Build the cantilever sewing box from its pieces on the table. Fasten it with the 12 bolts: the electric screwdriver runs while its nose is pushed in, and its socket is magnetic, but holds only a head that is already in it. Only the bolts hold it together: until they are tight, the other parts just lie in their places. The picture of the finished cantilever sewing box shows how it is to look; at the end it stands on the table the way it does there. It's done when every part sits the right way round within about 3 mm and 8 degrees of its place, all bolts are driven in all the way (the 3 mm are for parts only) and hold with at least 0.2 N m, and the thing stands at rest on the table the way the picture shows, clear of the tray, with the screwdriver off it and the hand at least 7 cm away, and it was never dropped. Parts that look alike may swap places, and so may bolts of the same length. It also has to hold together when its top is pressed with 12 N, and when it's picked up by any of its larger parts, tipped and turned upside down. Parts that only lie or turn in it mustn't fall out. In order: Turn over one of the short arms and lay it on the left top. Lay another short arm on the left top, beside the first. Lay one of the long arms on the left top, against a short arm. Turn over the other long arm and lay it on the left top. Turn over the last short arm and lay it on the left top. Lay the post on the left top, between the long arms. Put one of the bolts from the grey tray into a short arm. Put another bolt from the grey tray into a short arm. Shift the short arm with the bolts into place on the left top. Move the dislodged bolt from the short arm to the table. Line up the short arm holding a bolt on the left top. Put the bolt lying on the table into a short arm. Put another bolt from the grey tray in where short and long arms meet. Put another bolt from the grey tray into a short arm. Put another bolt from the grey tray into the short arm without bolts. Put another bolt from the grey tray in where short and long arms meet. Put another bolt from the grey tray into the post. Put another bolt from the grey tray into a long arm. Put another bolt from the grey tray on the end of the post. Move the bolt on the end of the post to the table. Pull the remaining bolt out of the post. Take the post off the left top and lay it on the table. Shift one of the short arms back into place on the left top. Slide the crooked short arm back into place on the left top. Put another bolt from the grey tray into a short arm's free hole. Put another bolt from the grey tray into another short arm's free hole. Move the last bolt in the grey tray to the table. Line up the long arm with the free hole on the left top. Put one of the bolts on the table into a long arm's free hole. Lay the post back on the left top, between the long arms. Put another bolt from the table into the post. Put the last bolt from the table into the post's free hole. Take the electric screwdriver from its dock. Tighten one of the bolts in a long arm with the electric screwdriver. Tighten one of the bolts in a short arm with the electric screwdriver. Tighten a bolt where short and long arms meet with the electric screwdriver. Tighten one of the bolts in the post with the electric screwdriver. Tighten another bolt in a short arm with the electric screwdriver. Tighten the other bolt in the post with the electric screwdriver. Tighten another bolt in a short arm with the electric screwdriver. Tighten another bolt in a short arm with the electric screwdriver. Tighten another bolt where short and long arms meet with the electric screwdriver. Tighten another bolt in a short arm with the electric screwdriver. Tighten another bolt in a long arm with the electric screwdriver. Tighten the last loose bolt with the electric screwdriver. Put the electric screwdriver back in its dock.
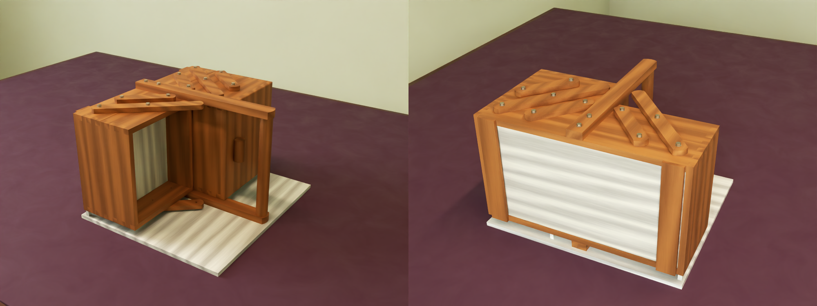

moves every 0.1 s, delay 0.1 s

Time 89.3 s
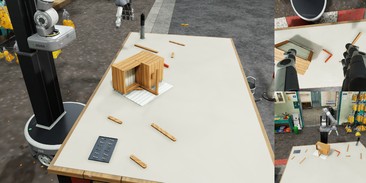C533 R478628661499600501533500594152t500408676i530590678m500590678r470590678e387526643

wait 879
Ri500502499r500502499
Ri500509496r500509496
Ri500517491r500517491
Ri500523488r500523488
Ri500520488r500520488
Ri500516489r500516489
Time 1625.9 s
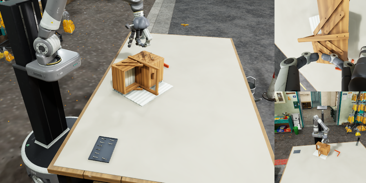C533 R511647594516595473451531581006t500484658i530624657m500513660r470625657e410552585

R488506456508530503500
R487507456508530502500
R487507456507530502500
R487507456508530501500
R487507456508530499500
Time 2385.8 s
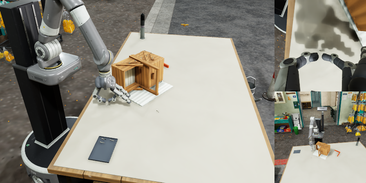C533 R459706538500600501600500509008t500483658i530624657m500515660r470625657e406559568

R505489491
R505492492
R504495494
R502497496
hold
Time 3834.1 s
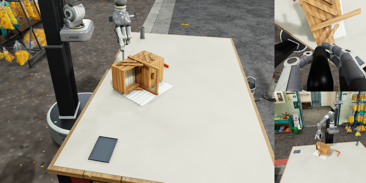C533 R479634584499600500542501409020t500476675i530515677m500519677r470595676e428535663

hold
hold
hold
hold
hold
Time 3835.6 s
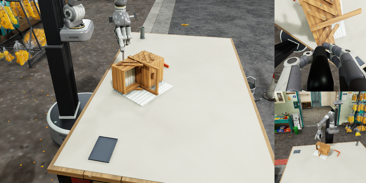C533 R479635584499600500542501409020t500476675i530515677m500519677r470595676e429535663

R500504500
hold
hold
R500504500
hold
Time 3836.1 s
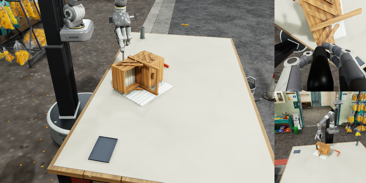C533 R479636584499600500542501409020t500476675i530515677m500519677r470595676e429536663

hold
hold
R500504500
hold
hold
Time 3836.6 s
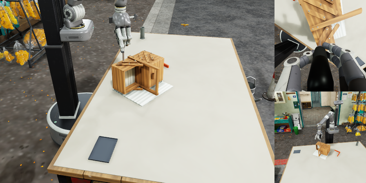C533 R479636584499600500542501409020t500476675i530515677m500519677r470595676e429536663

hold
R500504501
hold
hold
hold
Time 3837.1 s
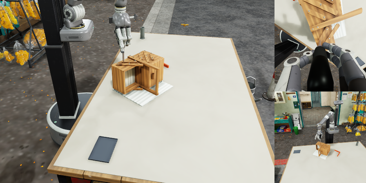C533 R479636584499600500542501409020t500476675i530515677m500519677r470595676e429536663

R500504500
hold
hold
R500504500
hold
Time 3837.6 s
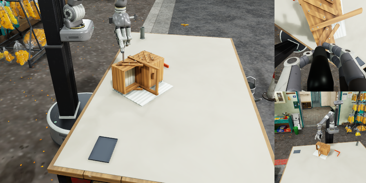C533 R479636584499600500542501409020t500476675i530515677m500519677r470595676e429536663

hold
hold
hold
R500504500
hold
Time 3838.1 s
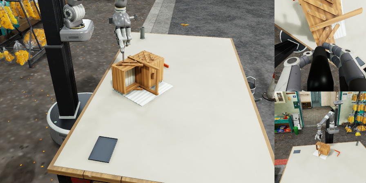C533 R479636584499600500542501409020t500476675i530515677m500519677r470595676e429536663

hold
hold
hold
hold
hold
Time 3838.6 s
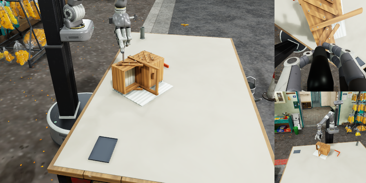C533 R479637584499600500542501409020t500476675i530515677m500519677r470595676e429536663

hold
hold
hold
hold
hold
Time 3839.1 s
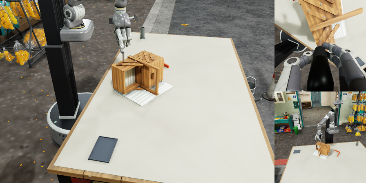C533 R479637584499600500542501409020t500476675i530515677m500519677r470595676e429536663

R500504500
hold
hold
hold
hold
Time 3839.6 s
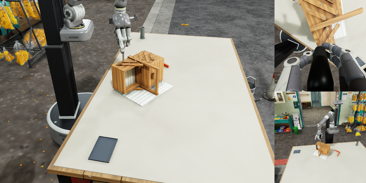C533 R479637584499600500542501409020t500476675i530515677m500519677r470595676e429536663

hold
hold
hold
hold
hold
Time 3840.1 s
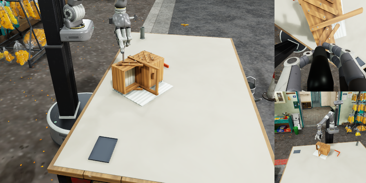C533 R479637584499600500542501409020t500476675i530515677m500519677r470595676e429536663

R500504500
hold
hold
hold
hold
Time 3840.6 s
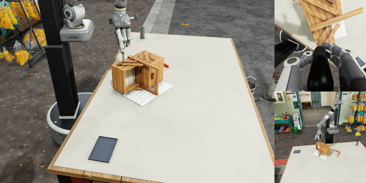C533 R479637584499600500542501409020t500476675i530515677m500519677r470595676e429536663

hold
hold
hold
hold
hold
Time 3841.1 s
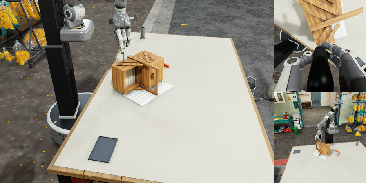C533 R479637584499600500542501409020t500476675i530515677m500519677r470595676e429536663

R500504500
hold
hold
hold
hold
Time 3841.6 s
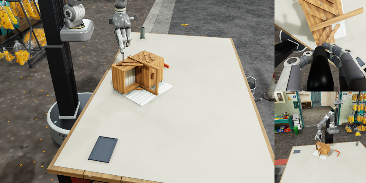C533 R479637584499600500542501409020t500476675i530515677m500519677r470595676e429536663

hold
hold
hold
hold
hold
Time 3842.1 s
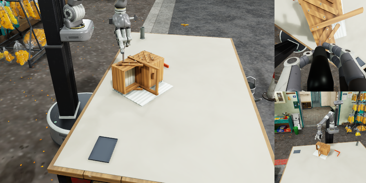C533 R479637584499600500542501409020t500476675i530515677m500519677r470595676e429536663

hold
hold
hold
hold
hold
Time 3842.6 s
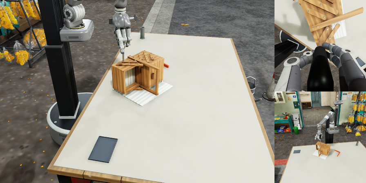C533 R479637584499600500542501409020t500476675i530515677m500519677r470595676e429536663

hold
R500502500
R501500500
R501496501
R500491501
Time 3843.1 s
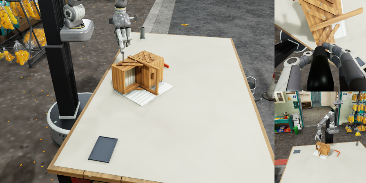C533 R479637584499600500542501409020t500476675i530515677m500519677r470595676e429536663

R500486500
R502483497
R506488492
R511493486
R515497481500499500500
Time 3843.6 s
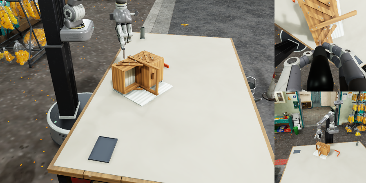C533 R481631582499600500542501409020t500476675i530515677m500519677r470595676e429536663

R514499481
R510501486
R506502492
R502501497
hold
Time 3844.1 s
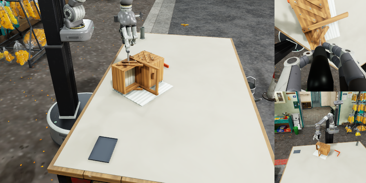C533 R487631574499600500542501409020t500476675i530515677m500519677r470595676e436541656

R500499500
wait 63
Ri500483492
hold
hold
hold
hold
hold
hold
hold
hold
hold
hold
hold
hold
hold
hold
hold
hold
hold
hold
hold
hold
R501500501i500483493
R504502502
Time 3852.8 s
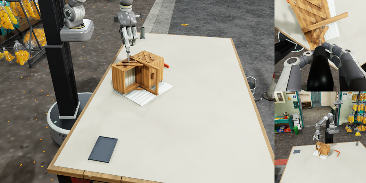C533 R487632574499600500542500409020t500476675i530515677m500519677r470595676e436542656

R504504503
R502504502
R500502500
R500501500
R500501500
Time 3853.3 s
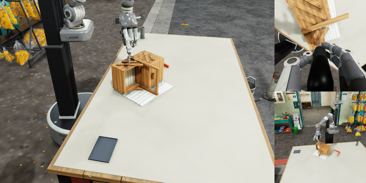C533 R488634575499600500542501409020t500476675i530515677m500519677r470595676e437542656

R500501501
R500500500
hold
hold
hold
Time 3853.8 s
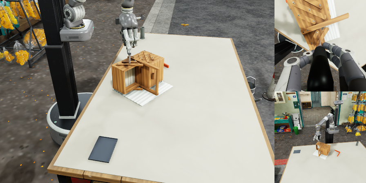C533 R489634575499600500542500409020t500476675i530515677m500519677r470595676e437542656

hold
hold
hold
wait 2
R500502501
R500503501
